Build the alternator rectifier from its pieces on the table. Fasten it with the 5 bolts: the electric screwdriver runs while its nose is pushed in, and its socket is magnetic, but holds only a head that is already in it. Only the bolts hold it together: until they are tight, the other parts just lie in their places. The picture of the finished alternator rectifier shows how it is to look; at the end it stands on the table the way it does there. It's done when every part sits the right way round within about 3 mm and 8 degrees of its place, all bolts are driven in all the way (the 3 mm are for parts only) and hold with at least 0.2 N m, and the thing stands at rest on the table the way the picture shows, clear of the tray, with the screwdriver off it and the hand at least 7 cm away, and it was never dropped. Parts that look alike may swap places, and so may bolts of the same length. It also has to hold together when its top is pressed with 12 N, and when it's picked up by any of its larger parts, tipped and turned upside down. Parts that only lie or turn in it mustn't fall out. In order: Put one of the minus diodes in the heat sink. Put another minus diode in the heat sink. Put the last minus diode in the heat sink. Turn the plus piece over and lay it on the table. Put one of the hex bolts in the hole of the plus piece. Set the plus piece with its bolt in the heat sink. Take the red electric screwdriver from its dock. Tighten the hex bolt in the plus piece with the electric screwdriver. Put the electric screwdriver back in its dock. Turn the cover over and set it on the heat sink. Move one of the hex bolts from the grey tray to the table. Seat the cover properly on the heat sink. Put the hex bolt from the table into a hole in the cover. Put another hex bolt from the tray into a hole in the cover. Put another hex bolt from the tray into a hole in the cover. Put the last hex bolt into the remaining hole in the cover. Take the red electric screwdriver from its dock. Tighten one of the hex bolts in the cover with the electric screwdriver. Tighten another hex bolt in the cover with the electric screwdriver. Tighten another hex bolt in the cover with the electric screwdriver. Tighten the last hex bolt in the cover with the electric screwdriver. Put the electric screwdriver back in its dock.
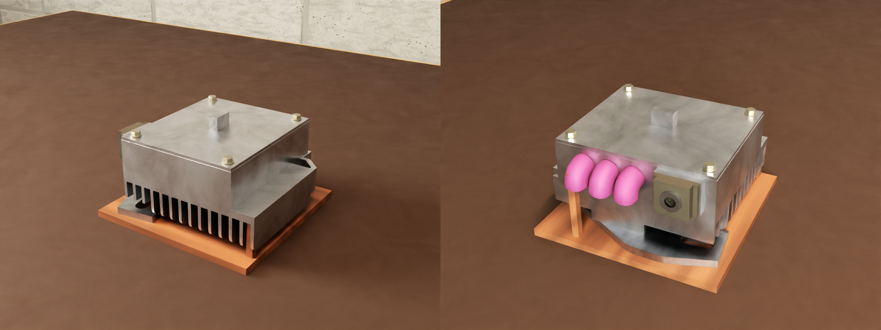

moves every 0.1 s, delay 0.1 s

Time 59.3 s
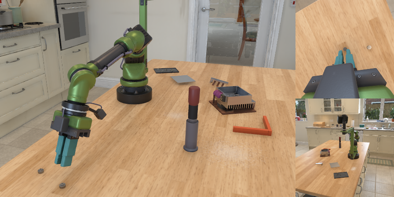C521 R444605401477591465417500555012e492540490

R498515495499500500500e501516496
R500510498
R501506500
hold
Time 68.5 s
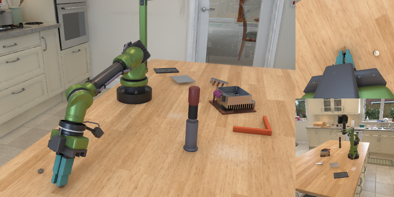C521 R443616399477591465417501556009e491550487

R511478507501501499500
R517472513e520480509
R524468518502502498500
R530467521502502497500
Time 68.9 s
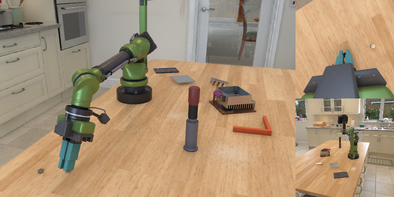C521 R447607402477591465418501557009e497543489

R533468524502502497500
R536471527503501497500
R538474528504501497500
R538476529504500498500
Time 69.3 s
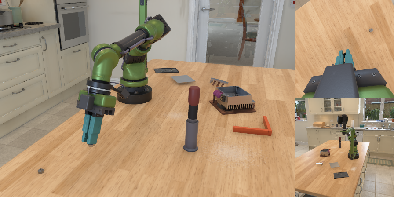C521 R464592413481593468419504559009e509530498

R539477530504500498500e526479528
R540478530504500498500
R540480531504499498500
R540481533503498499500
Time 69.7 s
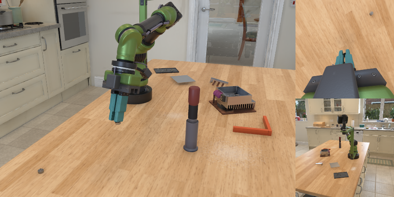C521 R481582426484595473419503559009e520520510

R541482534503497500500
R540484534504497500500e518487536
R539485535504497500500
R540488536503496500500
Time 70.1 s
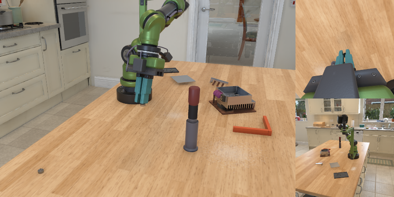C521 R498575440486596476417501555009e528513526

R541491535503495501500
R541492535503495501500e512495537
R540493535502495501500
R539495535501494502500
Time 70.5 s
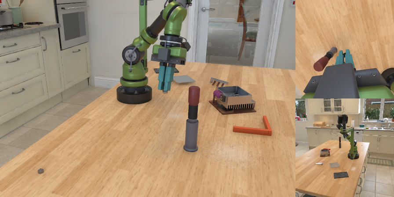C521 R516571455487597479413499549009e534509542

R538497535501494502500
R538499535501494502500
R537501536501493501500
R536503536500492501500e503504535
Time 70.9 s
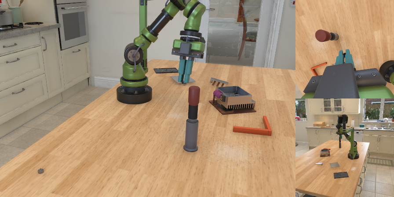C521 R532570470486597478409496540009e536507559

R536505536500492501500
R536506536499492502500
R535506536499492501500
R535507536498491500500
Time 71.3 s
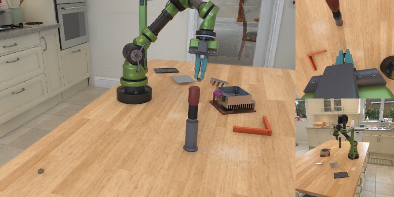C521 R548572486487596475404495529009e537509574

R534509537498491500500
R533511538498490500500
R533513538497489500500e497513532
R533515539497489500500
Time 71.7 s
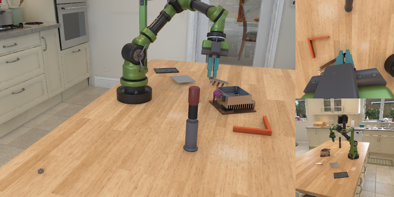C521 R563576502491595471401495515009e536512588

R530515536497490499500
R524515529497492499500e488499514
R519514523498493499500e477473491
R519512521498493499500e475466480
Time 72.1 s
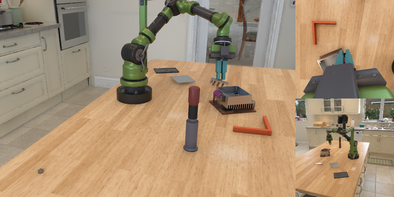C521 R575583516495593465400496502009e533516599

R522513524497492498497e482478485
R525519529497490497497e490489493
R523524529497490497500e496496497
R518525523497492498497e502500497
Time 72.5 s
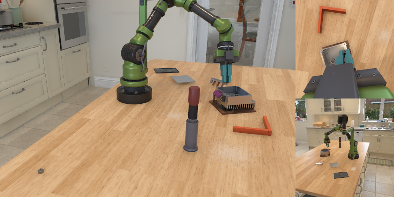C521 R584590527503592461401499489009e525507593

R512524515498494498497e505501496
R506521509500497499497e506501495
R502516504500499499497
R501511502500500499497e503500496
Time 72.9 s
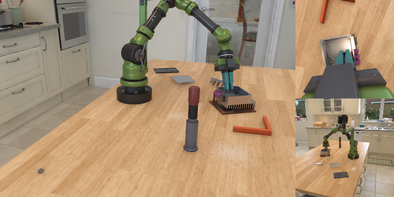C521 R589600533507591459402500482009e527507591

R500506501
hold
hold
R500500500
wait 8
R500502500
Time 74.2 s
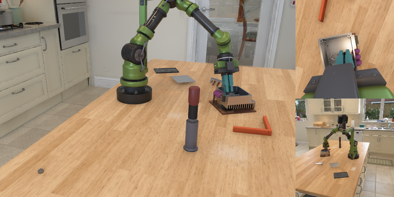C521 R589602533508591459402501482009e528507590

R499504500e501499496
R499505500
R499505500500499500500e501499495
R499505500
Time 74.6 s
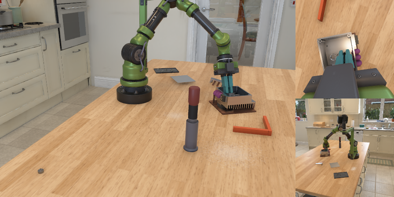C521 R589604533508591459402501482009e529507589

R500504500
R500503501
R500503501500500500497
R500503500500500500497
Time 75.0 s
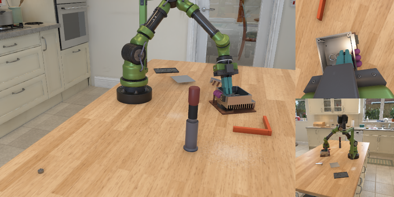C521 R589605534508591459402501481006e529507589

R500503500
hold
hold
hold
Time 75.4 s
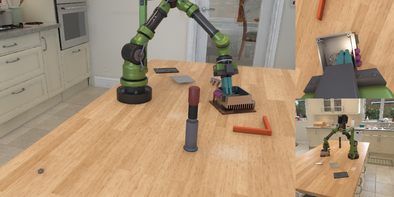C521 R589605534508591459402501481005e529507589

hold
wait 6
R499502499
R499500499e500499496
hold
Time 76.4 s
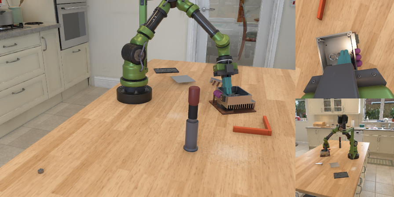C521 R589605534509591459402501481000e529507589

hold
hold
hold
hold
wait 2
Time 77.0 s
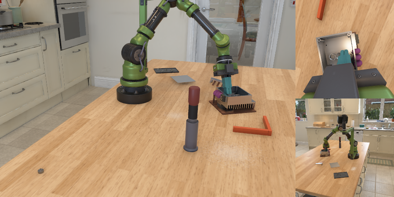C521 R589605534509591459402501481000e529507588

hold
R499501499
hold
R499502499
hold
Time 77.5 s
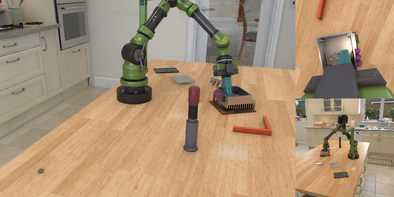C521 R589605534509591459402501481001e529507588

hold
hold
hold
R500502500
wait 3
R500502499
R499501499
R499502500
R499502501
R500502500
hold
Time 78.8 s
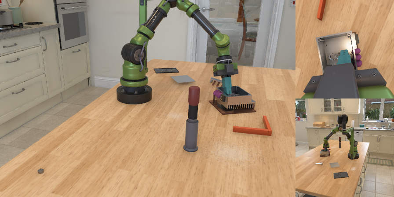C521 R589605534509591459402501481000e529507588

hold
R501501500
R501502499
hold
R500501498
hold
R499501498
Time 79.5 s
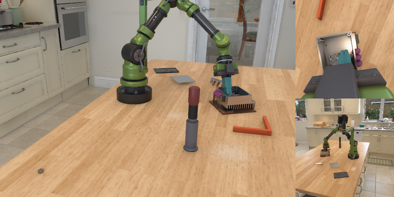C521 R589605534508591459402500481000e529507588

R498502497
R498502498
R497502499
hold
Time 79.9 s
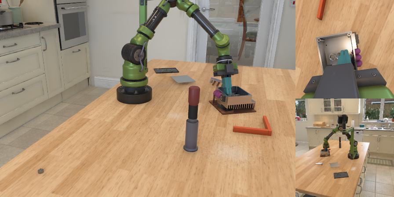C521 R589605534509591459402501481000e529506587

hold
R497502501
hold
hold
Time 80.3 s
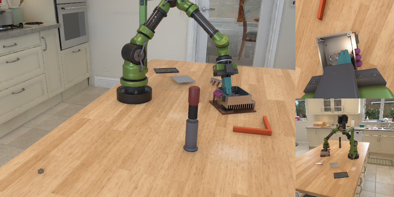C521 R589605534509591459402502481000e529506588

R498502502
R499503503
R500503502
R500502502
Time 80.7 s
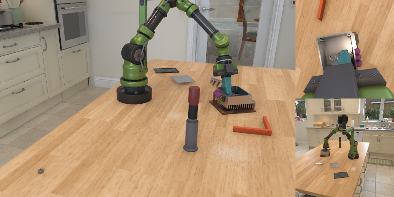C521 R589605534509590458402501481000e529507588

R501502503
R501502502
R502502501
hold
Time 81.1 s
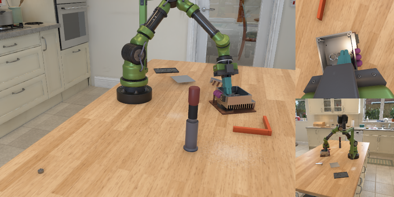C521 R589605534508591458402500482000e529507588

R502502500
R502501499
R501501498
hold
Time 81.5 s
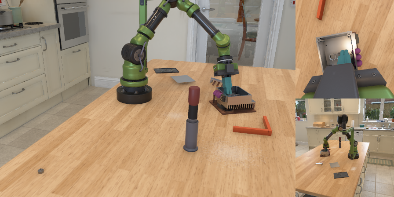C521 R589605534508591459402500482000e529507588

R500501497
hold
R499501497
R498501497
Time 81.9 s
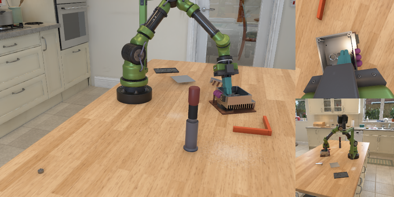C521 R589605534508591459402500481000e529507587

R497502497
R497502498
R497502499
R497502500
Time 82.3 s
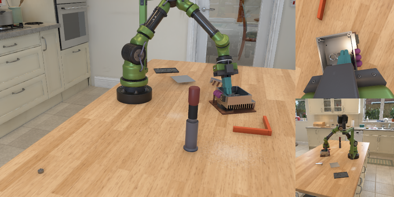C521 R589605534509591459402501481000e529506587

R498502500
hold
R499502501
R500502501
hold
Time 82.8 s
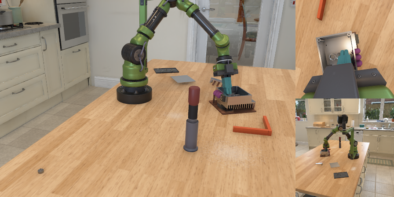C521 R589605534509591459402501481000e529507588

hold
R500502502
R501502502
hold
R502502503
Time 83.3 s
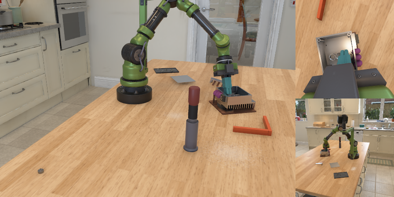C521 R589605534508591458402501482000e529507588

R503502503
R503501502
R504501501
hold
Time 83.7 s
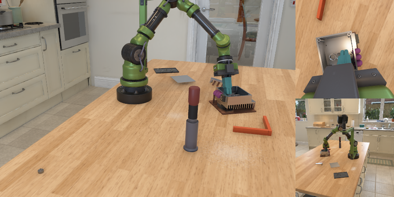C521 R589605534507591458402500482000e529507588

R502501500
R501501500500500499500
R500501500
R499501500
hold
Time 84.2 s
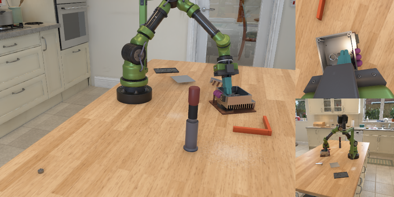C521 R589605534507591458402500482000e529507588

R498501500500501500500
hold
R499502500
hold
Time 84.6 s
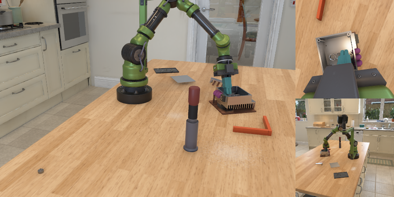C521 R589605534508591458402501483000e529507588

R498502499
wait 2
R497502499500502501500
hold
R497502499500500501500
R497502499500498501500
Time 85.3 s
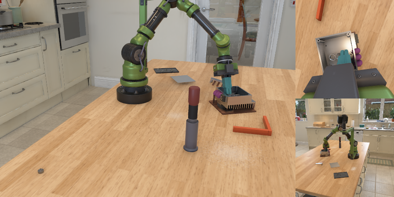C521 R589605534508591459401501484000e529507588

R496503499500497501500
R496502499500500501500
R496503499500503501500
R498503499500503501500
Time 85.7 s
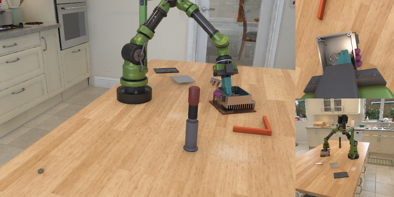C521 R589605534509591459402502481000e529506588

R499502499
R500501499
R500499500
R501499500
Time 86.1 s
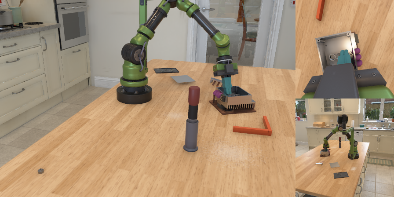C521 R589605534508591459401501483000e529507588

R501500500
R501502500
hold
hold
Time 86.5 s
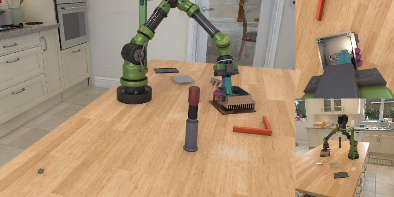C521 R589605534507591459401501484000e529507588

R500502501
R500502500500501500500
hold
R501502501500499500500
R501501501500497500500
R501501500500497499500
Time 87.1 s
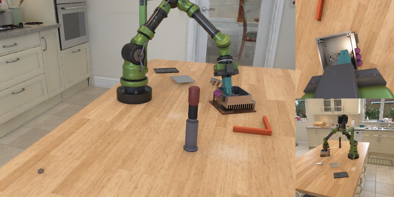C521 R589605534507591458401500484000e529507588

R501502500500499499500
R501502501500502500500
R502502500500503500500
R502501500
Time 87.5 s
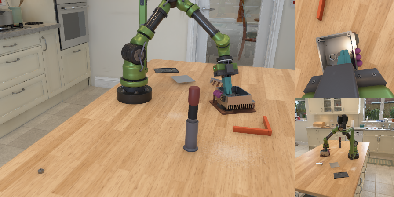C521 R589605534507591458401500483000e529507588

R502501499500498499500
R502501499500496499500
R502501499500498499500
R502501499500502499500
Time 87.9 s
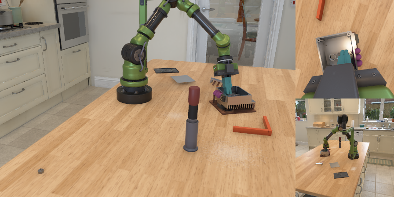C521 R589605534508591459402500482000e529507588

R501501498500503499500
hold
R501501499500500500500
R500501499
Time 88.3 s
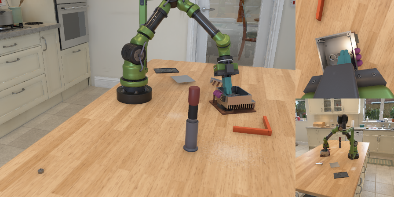C521 R589605534507591459401501484000e529507588

R499501500500499501500
hold
R500500499500498500500
R499499500500498500500
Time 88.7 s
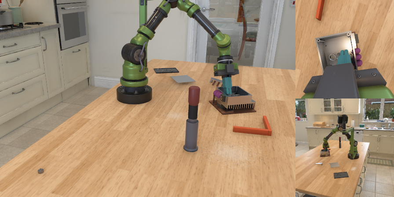C521 R589605534507591459401500483000e530507588

R499498501500501500500
R499500501
R499502500500502501500
hold
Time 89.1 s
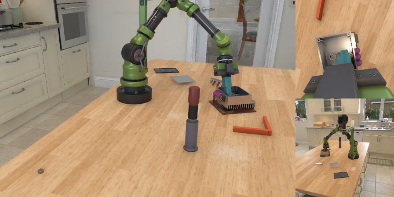C521 R589605534507591459401500483001e529507588

R499502501500501500500
hold
R500502502500499500500
R501502501500497501500
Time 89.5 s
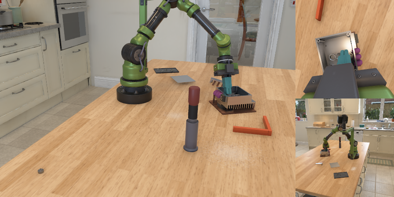C521 R589605534507591459401500484000e530507588

R501502501500497501500
R501501502501500500500
R500501501501502500500
R500501500500502500500
